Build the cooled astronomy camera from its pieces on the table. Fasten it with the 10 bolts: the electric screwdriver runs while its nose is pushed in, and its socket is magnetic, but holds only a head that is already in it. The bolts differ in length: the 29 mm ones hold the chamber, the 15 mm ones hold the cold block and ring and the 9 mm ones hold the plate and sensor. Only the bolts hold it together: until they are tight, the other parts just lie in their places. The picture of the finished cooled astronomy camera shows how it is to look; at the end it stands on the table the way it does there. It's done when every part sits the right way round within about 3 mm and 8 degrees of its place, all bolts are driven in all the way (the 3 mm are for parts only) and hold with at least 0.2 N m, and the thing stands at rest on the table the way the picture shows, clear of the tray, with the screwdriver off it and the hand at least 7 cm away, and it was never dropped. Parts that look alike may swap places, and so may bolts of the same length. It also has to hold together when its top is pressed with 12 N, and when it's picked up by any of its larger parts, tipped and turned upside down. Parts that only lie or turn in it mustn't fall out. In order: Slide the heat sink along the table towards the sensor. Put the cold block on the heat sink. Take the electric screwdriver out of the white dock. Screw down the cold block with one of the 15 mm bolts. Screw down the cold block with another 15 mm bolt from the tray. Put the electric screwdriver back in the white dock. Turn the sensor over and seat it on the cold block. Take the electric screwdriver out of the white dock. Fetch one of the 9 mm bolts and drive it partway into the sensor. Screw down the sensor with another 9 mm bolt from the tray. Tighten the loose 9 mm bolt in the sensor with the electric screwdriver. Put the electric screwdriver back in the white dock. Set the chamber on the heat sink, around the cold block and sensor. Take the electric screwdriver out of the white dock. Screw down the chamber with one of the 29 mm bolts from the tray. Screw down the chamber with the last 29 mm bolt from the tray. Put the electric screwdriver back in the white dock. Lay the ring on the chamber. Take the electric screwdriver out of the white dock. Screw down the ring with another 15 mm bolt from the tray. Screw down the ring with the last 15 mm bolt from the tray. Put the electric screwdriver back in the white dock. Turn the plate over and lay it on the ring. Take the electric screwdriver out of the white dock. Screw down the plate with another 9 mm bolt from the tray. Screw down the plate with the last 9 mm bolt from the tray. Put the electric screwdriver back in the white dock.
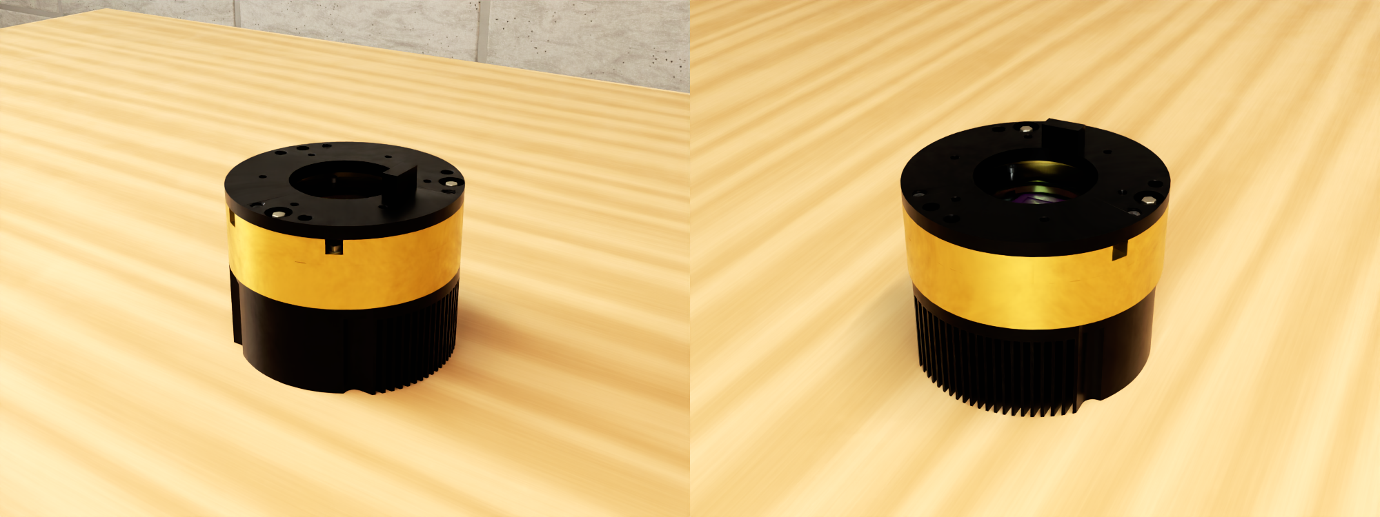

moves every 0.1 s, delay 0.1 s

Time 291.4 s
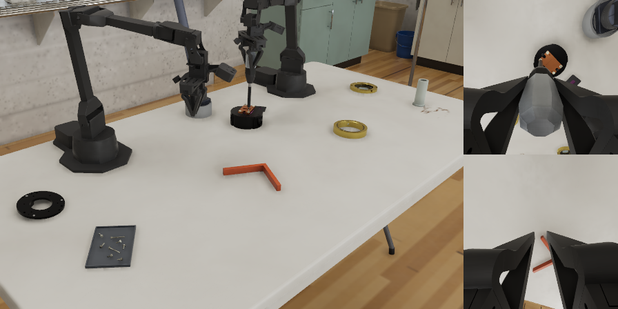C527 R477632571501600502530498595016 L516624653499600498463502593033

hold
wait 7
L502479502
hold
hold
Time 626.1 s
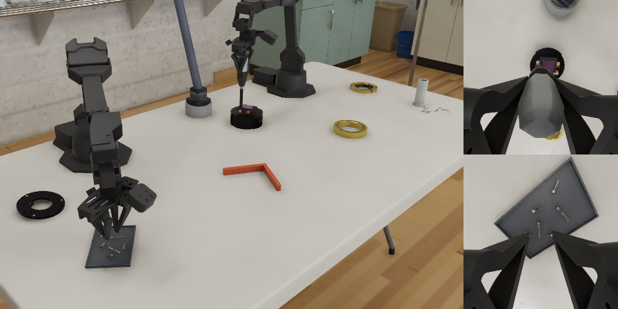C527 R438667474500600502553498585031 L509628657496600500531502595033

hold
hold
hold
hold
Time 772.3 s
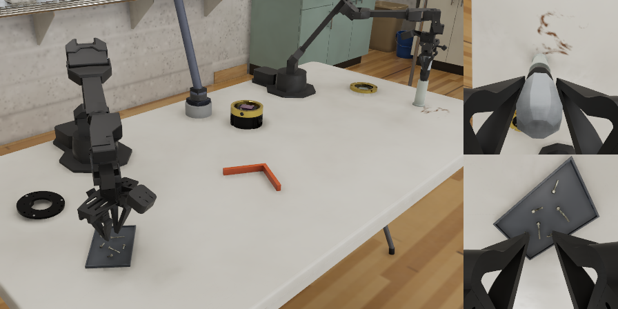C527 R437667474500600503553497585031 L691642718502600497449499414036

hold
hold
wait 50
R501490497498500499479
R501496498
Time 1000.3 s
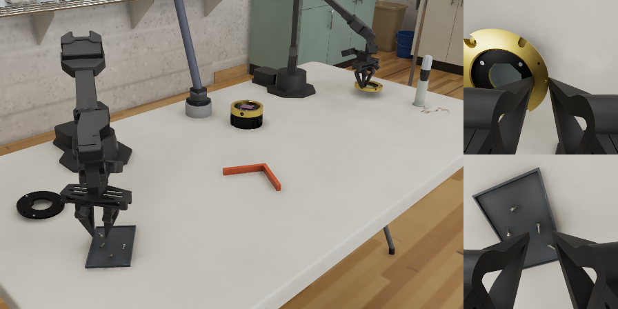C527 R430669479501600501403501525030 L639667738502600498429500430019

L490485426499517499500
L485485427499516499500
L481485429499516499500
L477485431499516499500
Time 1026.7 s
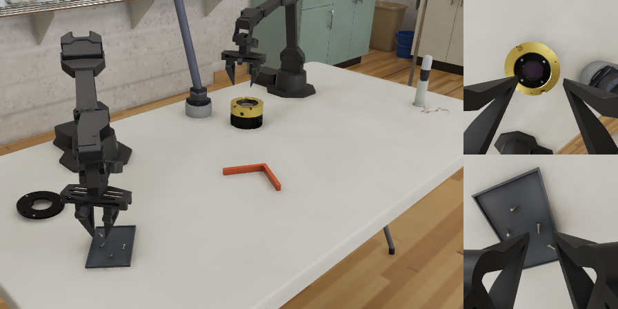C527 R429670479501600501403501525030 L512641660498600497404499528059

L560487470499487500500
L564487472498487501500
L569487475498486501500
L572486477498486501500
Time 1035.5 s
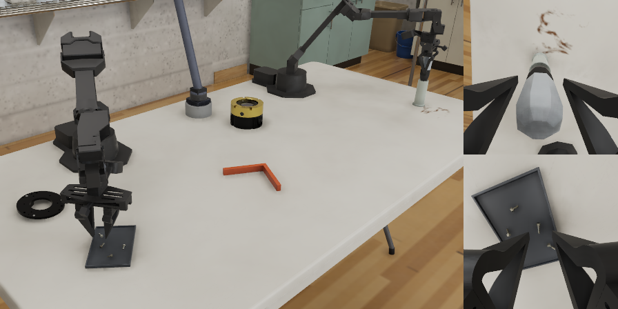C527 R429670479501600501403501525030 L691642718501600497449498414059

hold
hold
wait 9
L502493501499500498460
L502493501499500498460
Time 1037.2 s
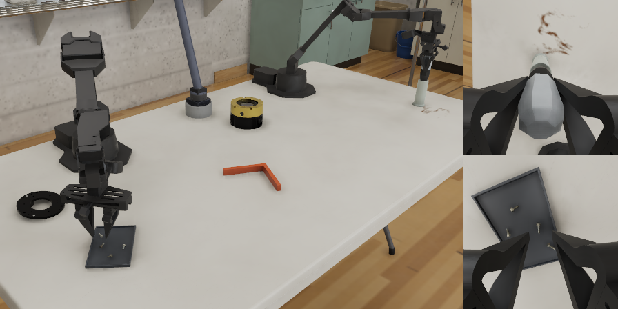C527 R429670479501600501403501525030 L691642718501600497449498414033

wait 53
R501491497498500500480
R502498498498499500500
R503507499
R504512500498498500500
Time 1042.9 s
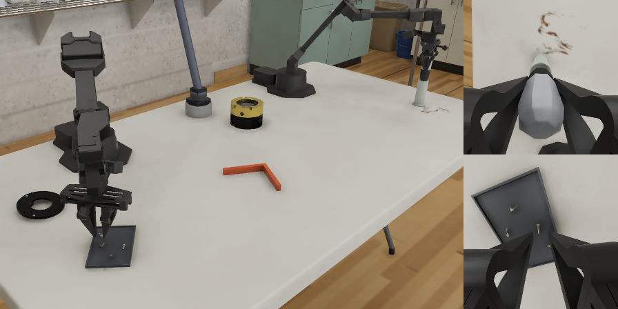C527 R429670479501600501403501525016 L691642718501600498449499414033

R505514500
R504509500499498499500
R503504499499499499500
hold
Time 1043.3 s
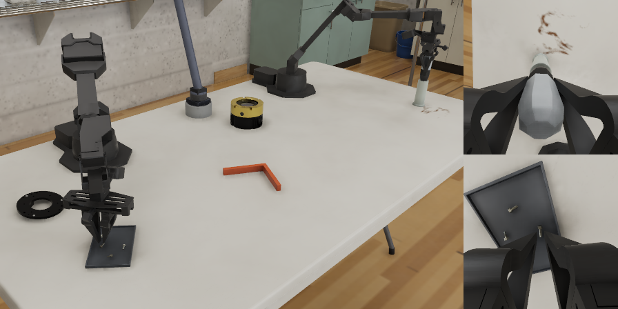C527 R430674479501600501403501523010 L691642718501600498449499414033

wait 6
R501497498
R500495496
R499494495
hold
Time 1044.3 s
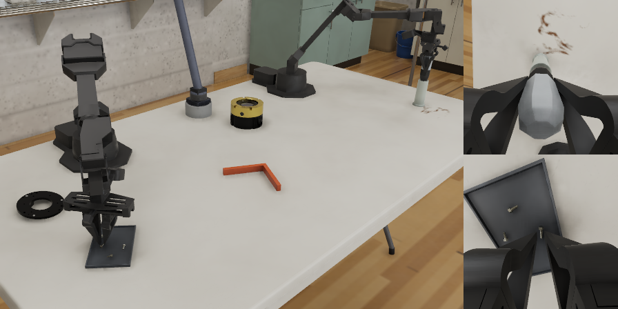C527 R430674479501600501403501523010 L691642718501600498449499414033

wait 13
R500495496
R500498497
R500501498
R500503498
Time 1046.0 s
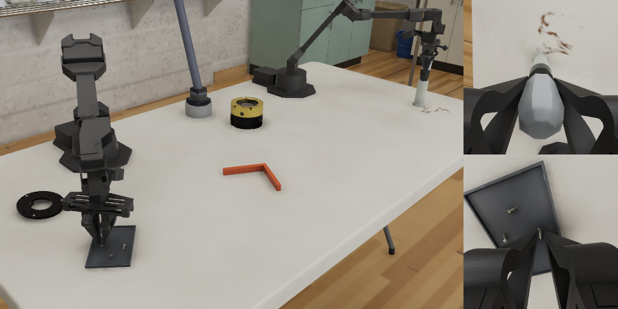C527 R430674478501600501403501523010 L691642718501600498449499414033

R499504499
R499503499
hold
hold
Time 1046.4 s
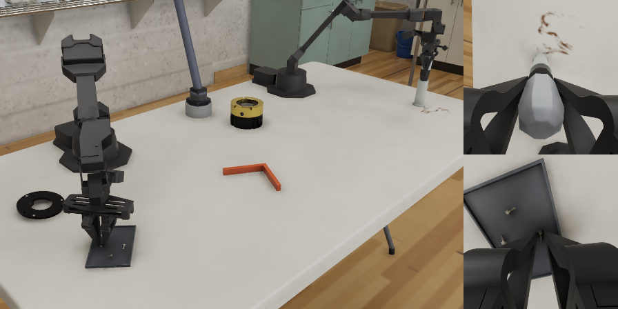C527 R430676478501600501403501523010 L691642718501600498449499414033

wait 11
R500498498
R500493497498500499500
R501488495497500499500
R501487495
R501487494496500499490
hold
hold
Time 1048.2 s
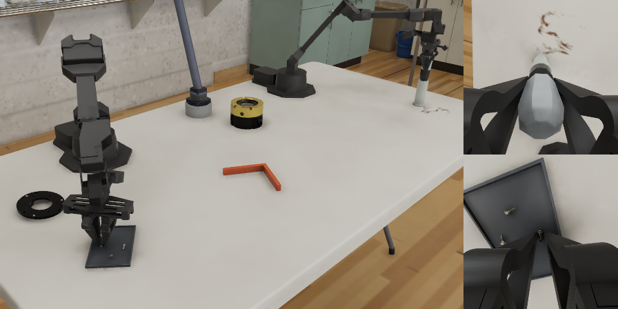C527 R430676478501600501403501523007 L691642718501600498449499414033

hold
hold
R502487495
hold
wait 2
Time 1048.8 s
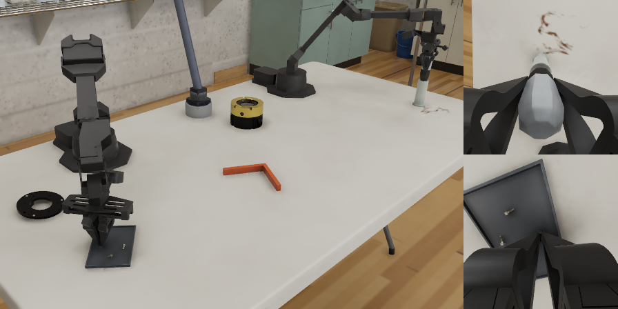C527 R430676478501600500403501523002 L691642718501600498449499414033

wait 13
R503480494 L501488500
R504469493495501498500 L501480499499501497500
R509459493494503498500 L500470499
R515452493494507496500 L499459499500500496500
R527452496494513494500 L497445499499500494500
R541458500495520492500 L493429500498500490500
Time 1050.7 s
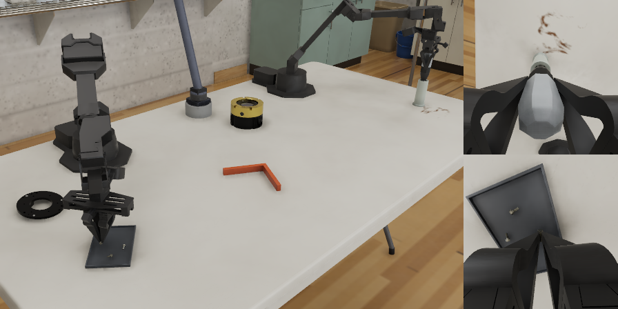C527 R431672478502600500403502526002 L691638718501600498449499414033

R555470507497528490500 L489421500497501488500
R566484514501533489500 L486416500496501486500
R571490520504537489500 L483415496495504485500
R572490524505538489500 L481423489494507485500
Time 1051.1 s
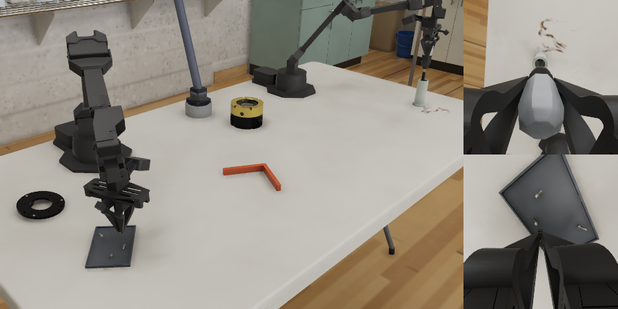C527 R444668481509600500415507552002 L690625718505600497449500414033

R571490526507538489500 L479437477494512487500
R568490528508536489500 L477451463494517489500
R566490530510536490500 L475461451494521490500
R566490532511537491500 L472467444494524490500
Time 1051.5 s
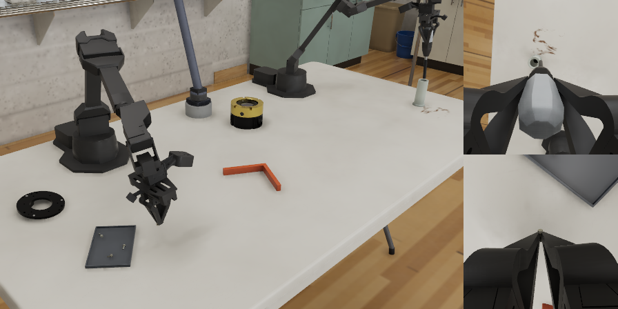C527 R465667489520598503446508584002 L686613713511599493441501420033

R565490536513538491500 L470471442493525490500
R565490539515538492500 L468475443493526491500
R564490543517537492500 L466476446493526491500
R562489547519537493500 L463475449493526491500
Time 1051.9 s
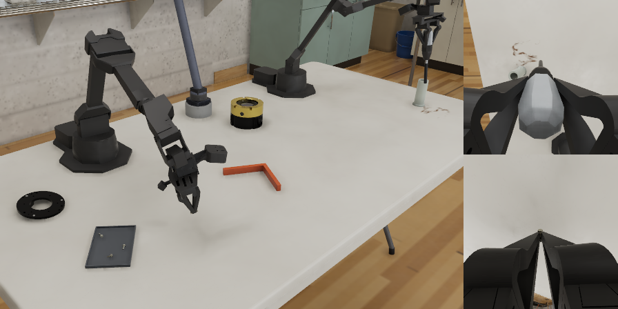C527 R484665500529595506487497599002 L679613695512598486422501438033

R561488550520537494500 L459474449492525491500
R559487554522537496500 L456474449492525492500
R556487557524536497500 L454474449491525492500
R553486558525536498500 L451473451491525492500
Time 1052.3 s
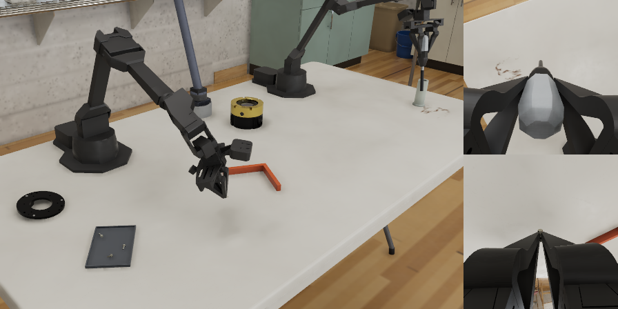C527 R502663516538591513529474592002 L669614679510597479408501461033

R550485559525536499500 L449473453491524492500
R547485561526535501500 L447473456490524492500
R544485564528534502500 L446474459490524492500
R541484565529534503500 L445472461490524493500
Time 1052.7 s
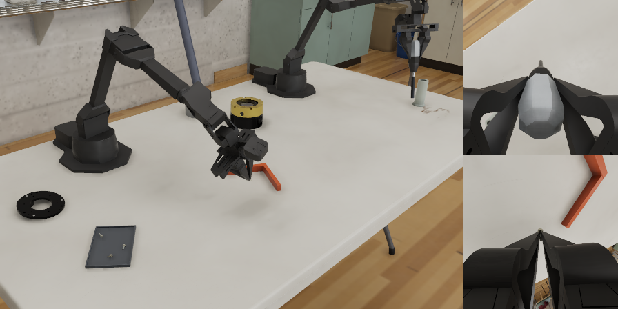C527 R517661534545587522562452562002 L656615663506596472401503487033

R538485566530534505500 L444471464490524493500
R535486568531533506500 L443470465489523493500
R531486568531532508500 L441469468489523493500
R528486567530530509500 L440469470488523494500
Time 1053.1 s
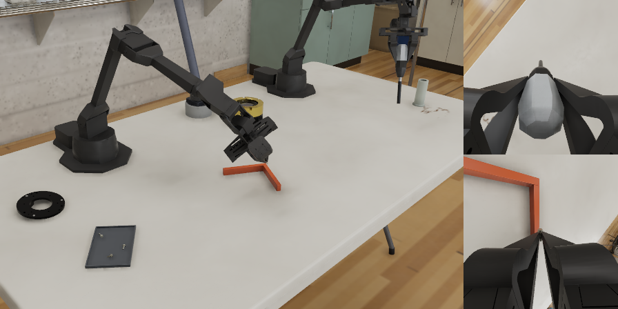C527 R529658554550581532581444516002 L641615650501594466401506512033

R525485567530529511500 L439470474488523494500
R524485569531528512500 L438472477488523495500
R521484571533528514500 L436474480488522495500
R518482572533528515500 L433475481488522495500
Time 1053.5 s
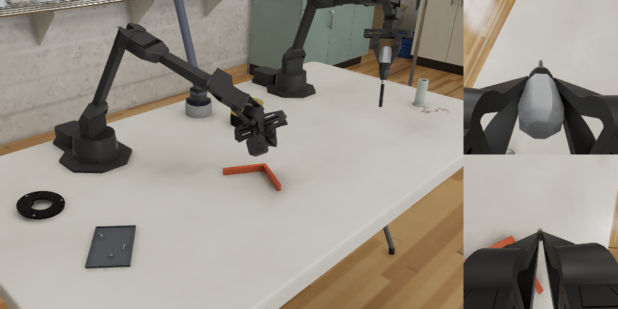C527 R536655575551575541586458469002 L624614640494592460407510536033

R515477571531526514500 L432475482488522495500
R511469567526521512500 L432474484487522495500
R507465559520516508500 L433474487487522496500
R503464548513510503500 L434474491487521496500
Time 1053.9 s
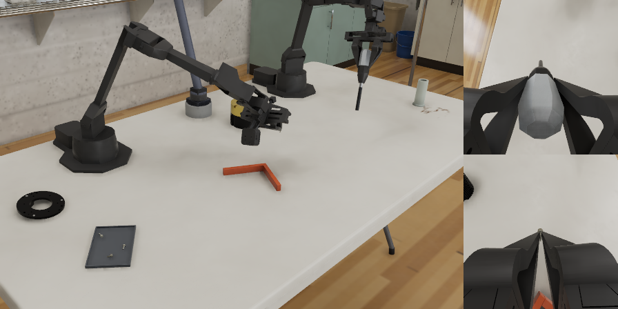C527 R540652596551569551576491435002 L605615633487589457419515556033

R502464535507506499500 L435474494487521497500
R501466524 L434474497487521497500
R501471515 L433475500486521497500
L432475503486521498500
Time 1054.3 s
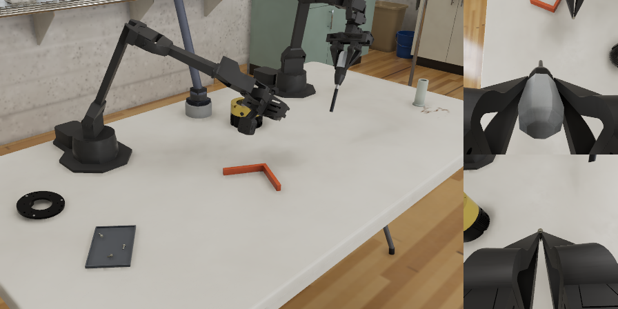C527 R541649609551567554569505428002 L586616629478587455434521572033

R500475504500500495500 L432475506486520498500
L433476509486520499500
L436477511487519499500
L441478512487518499500
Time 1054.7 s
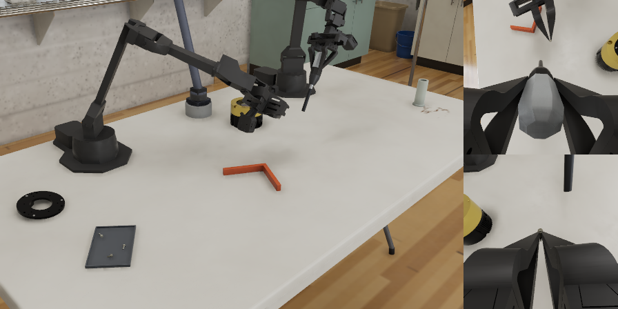C527 R541649611551567554569505428002 L566616629470583454452529583033

R501475501 L451478511488514499500
L463478510489511500500
L475477508
L486476507
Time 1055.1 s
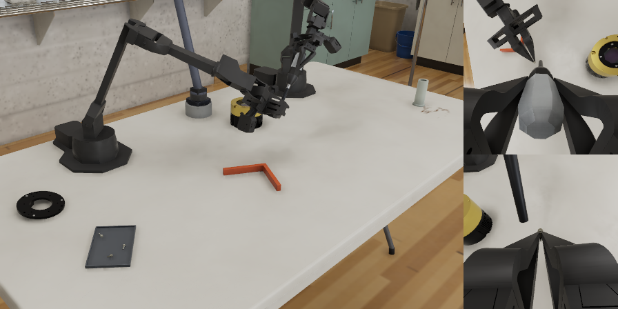C527 R541649611551567554569505428002 L550617631463581454467535588033

hold
hold
hold
hold
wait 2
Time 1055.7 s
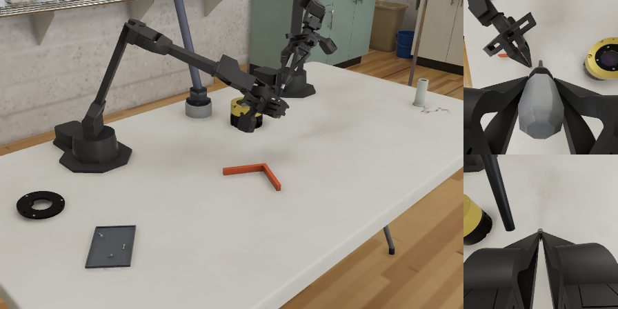C527 R541649611551567554569505428002 L547618632462580455470535588033

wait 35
R500476502
R496476506
R491477510
R487477513499500495500
R485478514
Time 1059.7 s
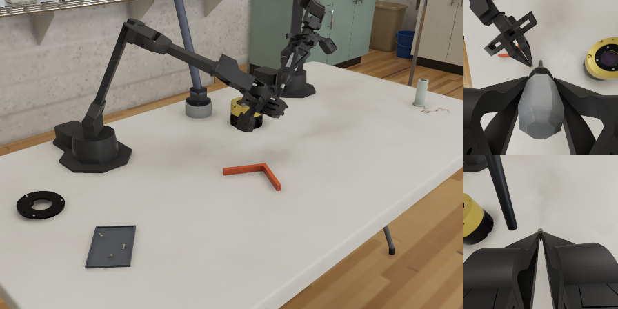C527 R539649612550567554569506428002 L547618632462580455470535588033

R486478512
R489478510
R493478507
hold
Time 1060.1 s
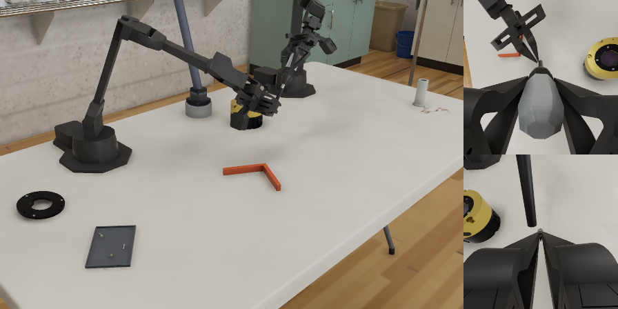C527 R535649615550568553570505428002 L547618632462580455470535588033

hold
hold
hold
hold
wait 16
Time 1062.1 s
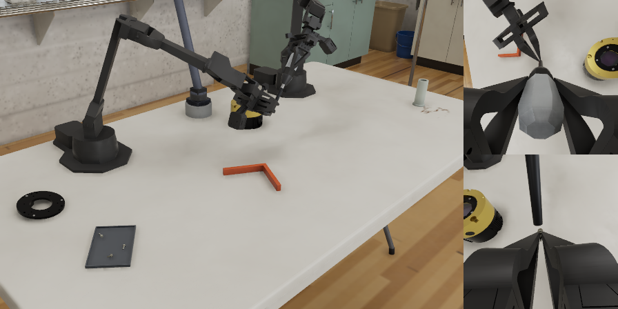C527 R534649616550568553570505428002 L547618632461580455470535588033

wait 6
R502476502
R503474503
R504472504
R505471504500500495500
hold
hold
hold
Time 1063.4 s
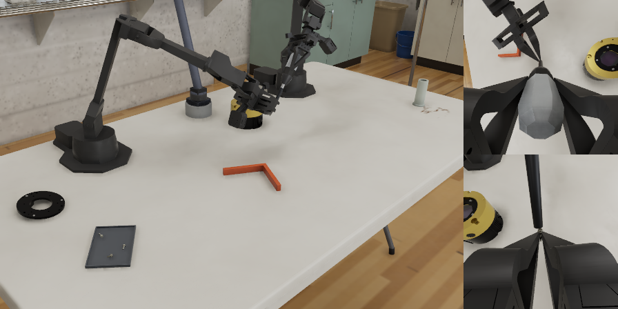C527 R534648616550568553569505428002 L547618632461580455470535588033

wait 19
R502476502
hold
hold
hold
hold
hold
hold
hold
hold
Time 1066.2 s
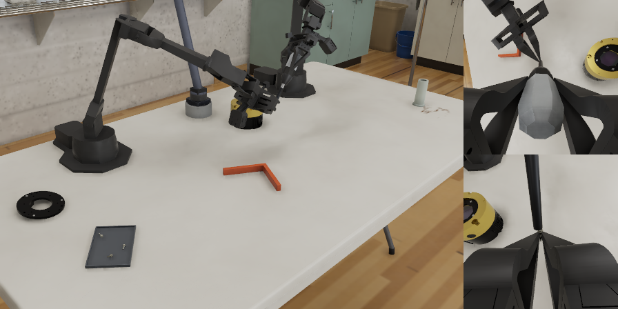C527 R534648616550568553569505428002 L547617632461580454470536588033

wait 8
R501479502
R500480502
hold
hold
R501480502
hold
hold
hold
hold
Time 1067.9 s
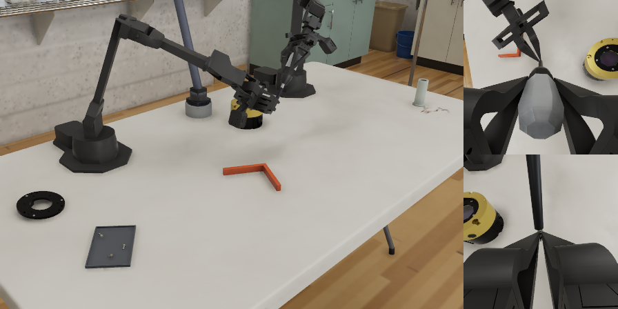C527 R534648617550568553570505428002 L547617632461580454470536588033

hold
hold
hold
hold
hold
hold
hold
hold
hold
hold
hold
hold
hold
R501479502
R500478502
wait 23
R502475503
R503471504
R504470504
R504469504
